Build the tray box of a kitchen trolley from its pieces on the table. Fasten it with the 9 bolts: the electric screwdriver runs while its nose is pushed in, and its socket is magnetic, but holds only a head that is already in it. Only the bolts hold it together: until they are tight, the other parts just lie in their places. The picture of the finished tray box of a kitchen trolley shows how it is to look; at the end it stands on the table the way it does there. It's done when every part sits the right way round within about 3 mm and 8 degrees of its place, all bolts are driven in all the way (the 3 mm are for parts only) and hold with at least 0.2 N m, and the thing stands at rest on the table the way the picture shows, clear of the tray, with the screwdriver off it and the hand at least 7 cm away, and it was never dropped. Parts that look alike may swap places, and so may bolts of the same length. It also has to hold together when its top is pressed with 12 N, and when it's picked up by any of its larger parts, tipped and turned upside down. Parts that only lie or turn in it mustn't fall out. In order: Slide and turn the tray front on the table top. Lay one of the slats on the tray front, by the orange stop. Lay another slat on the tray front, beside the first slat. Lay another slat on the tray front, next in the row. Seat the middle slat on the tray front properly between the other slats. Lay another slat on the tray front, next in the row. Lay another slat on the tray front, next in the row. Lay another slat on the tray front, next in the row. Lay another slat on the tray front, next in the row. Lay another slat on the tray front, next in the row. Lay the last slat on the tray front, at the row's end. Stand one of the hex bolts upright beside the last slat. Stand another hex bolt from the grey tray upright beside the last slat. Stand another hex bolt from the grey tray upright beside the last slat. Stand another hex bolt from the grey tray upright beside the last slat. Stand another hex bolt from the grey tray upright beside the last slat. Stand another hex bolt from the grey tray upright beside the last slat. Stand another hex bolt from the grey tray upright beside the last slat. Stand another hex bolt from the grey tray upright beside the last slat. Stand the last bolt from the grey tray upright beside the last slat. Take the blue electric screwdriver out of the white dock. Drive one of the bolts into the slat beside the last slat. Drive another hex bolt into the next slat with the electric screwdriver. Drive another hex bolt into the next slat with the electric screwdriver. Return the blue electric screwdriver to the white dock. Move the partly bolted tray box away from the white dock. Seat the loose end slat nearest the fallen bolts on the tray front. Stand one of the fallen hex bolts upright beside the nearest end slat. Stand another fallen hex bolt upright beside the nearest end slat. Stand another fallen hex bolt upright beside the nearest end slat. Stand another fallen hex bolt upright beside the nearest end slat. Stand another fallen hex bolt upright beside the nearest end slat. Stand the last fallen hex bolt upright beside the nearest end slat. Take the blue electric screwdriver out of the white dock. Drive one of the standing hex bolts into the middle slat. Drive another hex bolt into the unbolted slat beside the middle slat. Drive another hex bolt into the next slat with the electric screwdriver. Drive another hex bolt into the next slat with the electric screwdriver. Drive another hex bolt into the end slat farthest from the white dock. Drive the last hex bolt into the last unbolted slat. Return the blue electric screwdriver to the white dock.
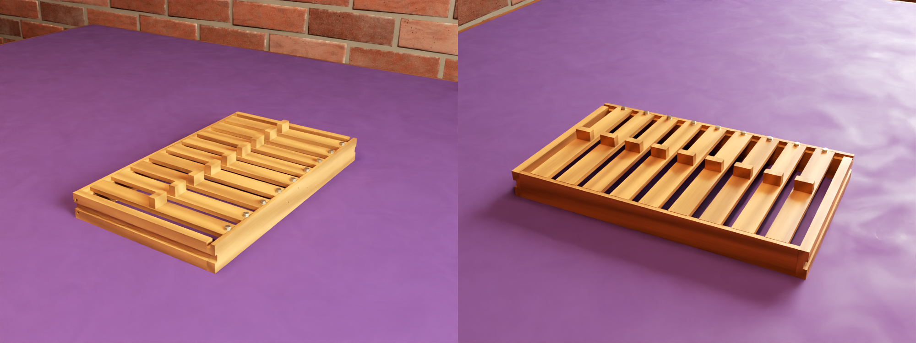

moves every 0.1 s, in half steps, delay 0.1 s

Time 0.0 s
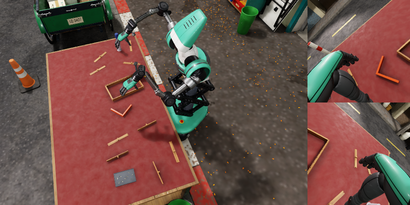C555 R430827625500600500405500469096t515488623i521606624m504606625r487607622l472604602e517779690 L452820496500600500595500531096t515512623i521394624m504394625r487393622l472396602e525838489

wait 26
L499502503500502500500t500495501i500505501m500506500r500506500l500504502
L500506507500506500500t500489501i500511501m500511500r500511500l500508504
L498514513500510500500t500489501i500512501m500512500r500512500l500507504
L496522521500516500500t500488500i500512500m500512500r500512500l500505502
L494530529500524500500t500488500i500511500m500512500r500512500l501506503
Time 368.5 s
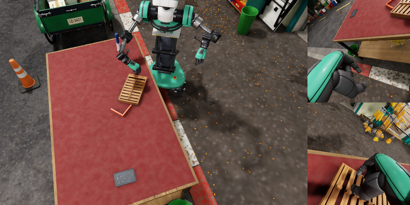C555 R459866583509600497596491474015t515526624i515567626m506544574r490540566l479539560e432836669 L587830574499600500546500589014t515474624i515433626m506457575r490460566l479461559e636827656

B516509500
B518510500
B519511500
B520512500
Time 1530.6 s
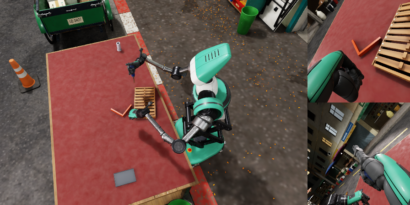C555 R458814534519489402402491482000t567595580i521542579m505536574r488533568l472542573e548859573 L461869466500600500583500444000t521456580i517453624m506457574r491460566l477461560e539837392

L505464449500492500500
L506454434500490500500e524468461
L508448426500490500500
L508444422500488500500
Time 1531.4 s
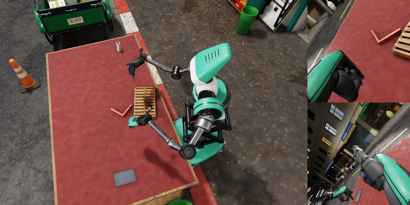C555 R458814534519490402402491482000t567595580i521542579m505536574r488533568l472542573e547859573 L464849437500600501591500458000t521456580i517453624m506457574r491460566l477461560e550825378

L509444423500488500500
L508444422499488498500
L507446424499488498500
L507454436500490500500
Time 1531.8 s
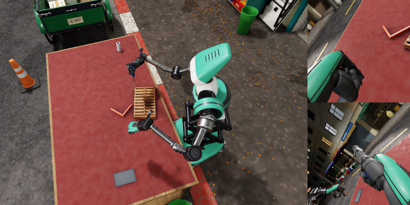C555 R458814534519490402402491482000t567595580i521542579m505536574r488533568l472542573e547859573 L465837420500600501594500465000t521456580i517453624m506457574r491460566l477461560e557819373

L505464449500492500500
L503474466
L502484480500498500500
L502492492500498500500
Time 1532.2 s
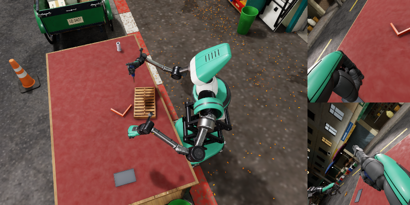C555 R458814534519490402402491482000t567595580i521542579m505536574r488533568l472542573e547859573 L466831410500600501595500470000t521456580i517453624m506457574r491460566l477461560e560815371

hold
hold
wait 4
B501497500
B503490501
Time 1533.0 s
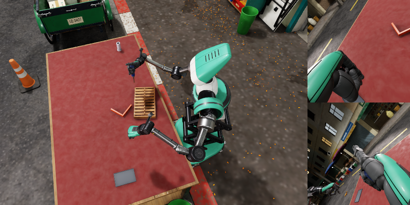C555 R458814534519490402402491482000t567595580i521542579m505536574r488533568l472542573e547859573 L466830410500600501596500471000t521456580i517453624m506457574r491460566l477461560e560815370

B506482502
B509473503
B511464504
B513457506
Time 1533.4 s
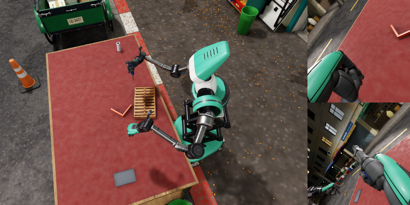C555 R455813540519490402402491481000t567595580i521542579m505536574r488533568l472542573e545859580 L465830416500600501596500471000t521456580i517453624m506457574r491460566l477461560e559815378

B516451506
B518445506
B519440507
B520437508
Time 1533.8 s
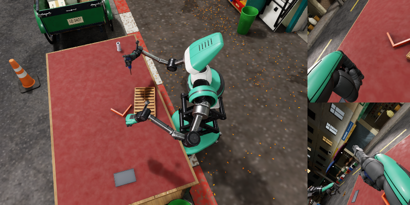C555 R449813559521490403403491480000t567595580i521542579m505536574r488533568l472542573e537859600 L460830435500600501596500473000t521456580i517453624m506457574r491460566l477461560e555815398

B521435508
B521434508
B521434508
B521435508
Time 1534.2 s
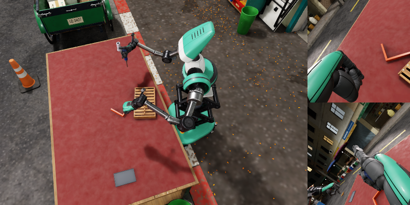C555 R439814584523490403403491477000t567595580i521542579m505536574r488533568l472542573e527859627 L453830460500600501597500475000t521456580i517453624m506457574r491460566l477461560e549815425

B520438507
B518443506
B516448506
B515454506
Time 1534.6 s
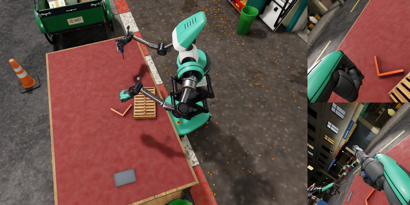C555 R429814608526489404404491475000t567595580i521542579m505536574r488533568l472542573e516859652 L446830484500600501597500477000t521456580i517453624m506457574r491460566l477461560e543815451

B513461505
B510468504
B507477503
B504486501
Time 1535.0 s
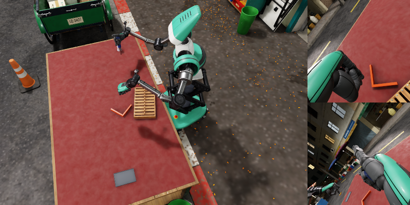C555 R422814623527489404404491474000t567595580i521542579m505536574r488533568l472542573e509859668 L441830499500600501598500479000t521456580i517453624m506457574r491460566l477461560e538815468

L503500494
hold
hold
hold
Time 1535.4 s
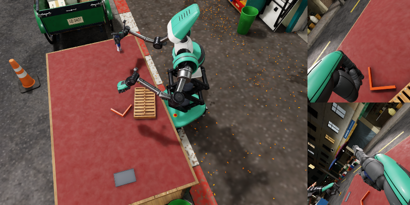C555 R421814626527490404404491474000t567595580i521542579m505536574r488533568l472542573e507859672 L440830502500600501598500479000t521456580i517453624m506457574r491460566l477461560e537815471

hold
hold
hold
hold
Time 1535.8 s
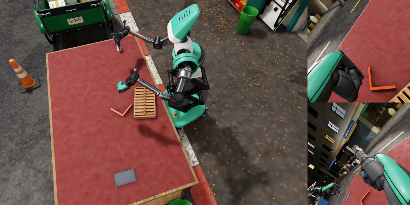C555 R421814626527490404404491474000t567595580i521542579m505536574r488533568l472542573e507859672 L440830502500600501598500479000t521456580i517453624m506457574r491460566l477461560e537815471

hold
hold
hold
R499498503
R498498508501504502500
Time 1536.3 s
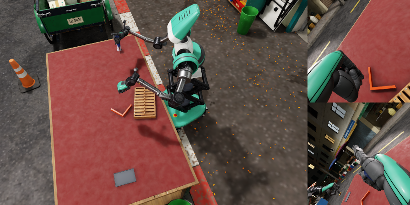C555 R421814626527490404404491474000t567595580i521542579m505536574r488533568l472542573e507859672 L440830502500600501598500479000t521456580i517453624m506457574r491460566l477461560e537815471

R495500519501512502500
R489502534502518499500
R483504547502524499500
R477504557501530502500
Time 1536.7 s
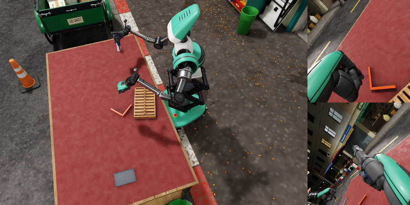C555 R418814631518490402402491483000t567595580i521542579m505536574r488533568l472542573e509860673 L440830502500600501598500479000t521456580i517453624m506457574r491460566l477461560e537815471

R476506562501534502500
R474504563500536500500
R473506562500536500500
R475504561500536500500
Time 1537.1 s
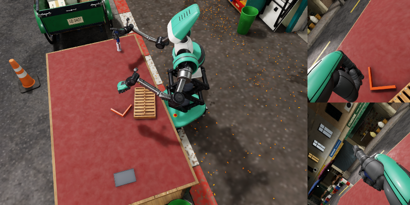C555 R412816644492489401401491509000t567595580i521542579m505536574r488533568l472542573e514862676 L440830502500600501598500479000t521456580i517453624m506457574r491460566l477461560e537815471

R474504563500536500500
R474504563501536502500
R473506562503536501500
R474506559502536499500
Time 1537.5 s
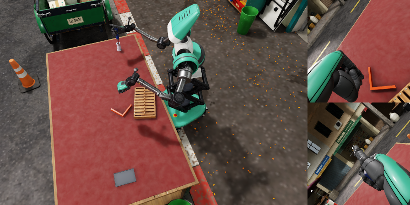C555 R405817658467489406407490535000t567595580i521542579m505536574r488533568l472542573e517864677 L440830502500600501598500479000t521456580i517453624m506457574r491460566l477461560e537815471

R474504559500536500500
R474504559500536500500
R475506553500534500500
R480510542500528500500
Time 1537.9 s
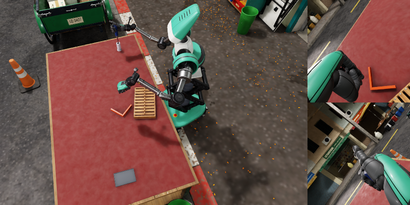C555 R398819672443489418419490558000t567595580i521542579m505536574r488533568l472542573e519864678 L440830502500600501598500479000t521456580i517453624m506457574r491460566l477461560e537815471

R485516530500520500500
R489524518
R495528507501504497500
R499530503
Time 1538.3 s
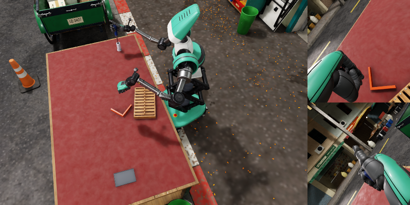C555 R395823678434489426426490567000t567595580i521542579m505536574r488533568l472542573e519865676 L440830502500600501598500479000t521456580i517453624m506457574r491460566l477461560e537815471

R501534502
R500536500
R502536499
R502536499
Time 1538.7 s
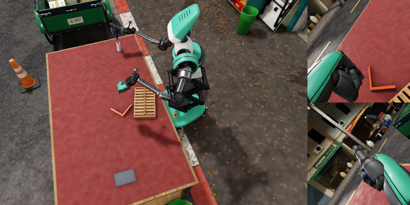C555 R394831678434489426427491567000t567595580i521542579m505536574r488533568l472542573e521867675 L440830502500600501598500479000t521456580i517453624m506457574r491460566l477461560e537815471

R500534500
R500530500
R502526499
R502516499
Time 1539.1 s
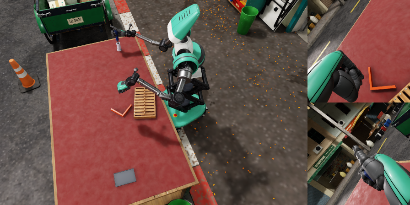C555 R394838678434489426427491567000t567595580i521542579m505536574r488533568l472542573e522868673 L440830502500600501598500479000t521456580i517453624m506457574r491460566l477461560e537815471

R500508500
hold
hold
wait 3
R502500499
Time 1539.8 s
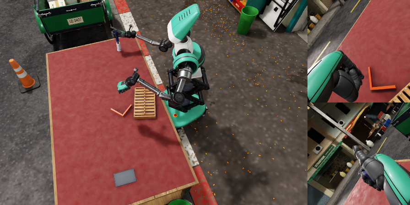C555 R394840678434489426427491567000t567595580i521542579m505536574r488533568l472542573e522869672 L440830502500600501598500479000t521456580i517453624m506457574r491460566l477461560e537815471

R502502499
R501504502
R500506500
R500506500
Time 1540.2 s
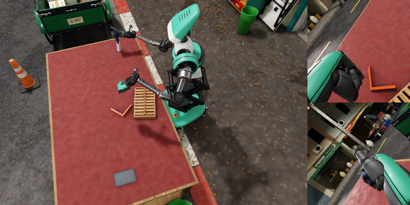C555 R395841678434489426427491567000t567595580i521542579m505536574r488533568l472542573e522869672 L440830502500600501598500479000t521456580i517453624m506457574r491460566l477461560e537815471

R502506499
R502506499
R500506500
R500504500
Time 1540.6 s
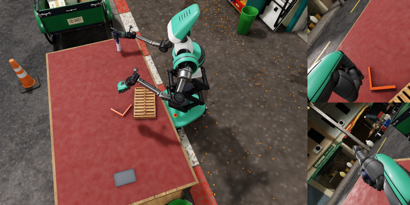C555 R395843678434489426427491567000t567595580i521542579m505536574r488533568l472542573e523869671 L440830502500600501598500479000t521456580i517453624m506457574r491460566l477461560e537815471

R500504500
R500506500
R500506500
R503504501
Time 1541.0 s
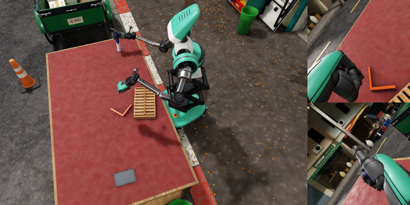C555 R394845678434489426427491567000t567595580i521542579m505536574r488533568l472542573e522869671 L440830502500600501598500479000t521456580i517453624m506457574r491460566l477461560e537815471

R502504499
R500504500
R500504500
R502504499
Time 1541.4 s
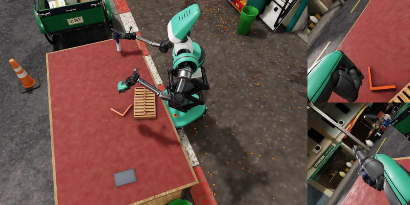C555 R395846678434489426427491567000t567595580i521542579m505536574r488533568l472542572e523869670 L440830502500600501598500479000t521456580i517453624m506457574r491460566l477461560e537815471

hold
R500498500
hold
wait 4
Rr501501496
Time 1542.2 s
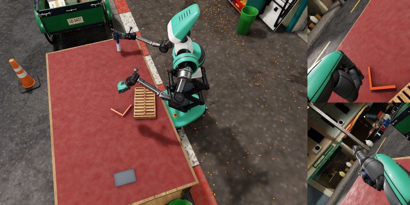C555 R395846678433490426427491567000t567595580i521542579m505536574r488533568l472542572e523869670 L440830502500600501598500479000t521456580i517453624m506457574r491460566l477461560e537815471

Ri500504503m501505505r501505506l500503504
Ri501518516m500522526r500520527l499513512
R499498498i501531523m500539532r499537535l497522516
Ri501528518m499538526r498537527l497521513
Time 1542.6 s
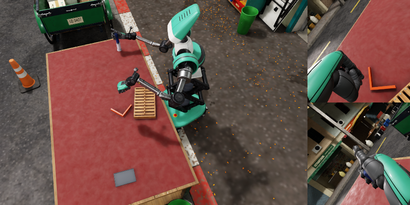C555 R395846679433490426427491567000t565595580i522553591m505548592r489544587l471550582e523869671 L440830502500600501598500479000t521456580i517453624m506457574r491460566l477461560e537815471

Rm500526512r499526511l498512505
Ri501510502m500513504r499512502l499506502
hold
hold
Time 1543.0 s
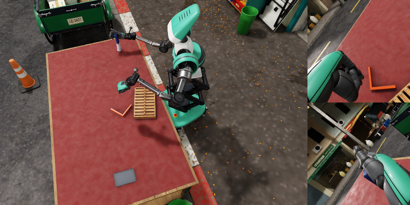C555 R394846678434490426427491567000t564596580i523578604m505583611r487578605l468567591e523869670 L440830502500600501598500479000t521456580i517453624m506457574r491460566l477461560e537815471

hold
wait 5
R498498504
R496498509
R495498515498500501500
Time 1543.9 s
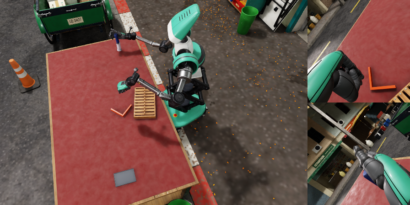C555 R394846678434490426427491567000t564596580i523580604m505584611r487578605l468568591e522869671 L440830502500600501598500479000t521456580i517453624m506457574r491460566l477461560e537815471

R494498522
R491498528
R489500534
R486498540
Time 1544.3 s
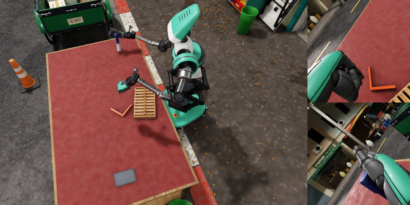C555 R393846683434489426427491567000t564596580i523580604m505584611r487578605l468568591e520868672 L440830502500600501598500479000t521456580i517453624m506457574r491460566l477461560e537815471

R482498549
R478496559
R479498560
R481498555
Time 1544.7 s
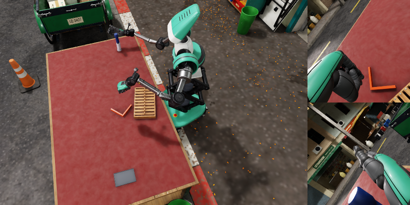C555 R389845693434489426426491567000t564596580i523580604m505584611r487578605l468568591e513862675 L440830502500600501598500479000t521456580i517453624m506457574r491460566l477461560e537815471

R485498546
R490496531
R495498519
hold
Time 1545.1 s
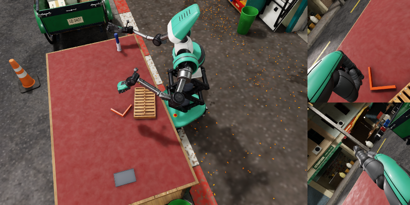C555 R385845703434489426426491567000t564596580i523580604m505584611r487578605l468568591e507855679 L440830502500600501598500479000t521456580i517453624m506457574r491460566l477461560e537815471

hold
hold
hold
hold
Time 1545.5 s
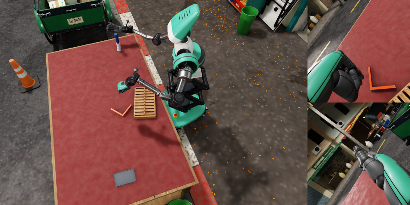C555 R385845704434489426427491567000t564596580i523580604m505584611r487578605l468568591e507854680 L440830502500600501598500479000t521456580i517453624m506457574r491460566l477461560e537815471

hold
hold
hold
hold
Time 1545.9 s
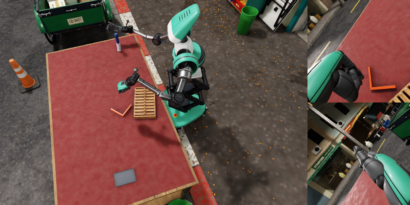C555 R385845704434489426427491567000t564596580i523580604m505584611r487578605l468568591e507854680 L440830502500600501598500479000t521456580i517453624m506457574r491460566l477461560e537815471

hold
hold
hold
hold
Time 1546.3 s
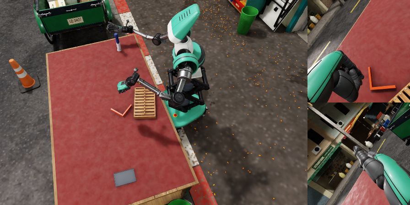C555 R385845704434489426427491567000t564596580i523580604m505584611r487578605l468568591e507854680 L440830502500600501598500479000t521456580i517453624m506457574r491460566l477461560e537815471

done
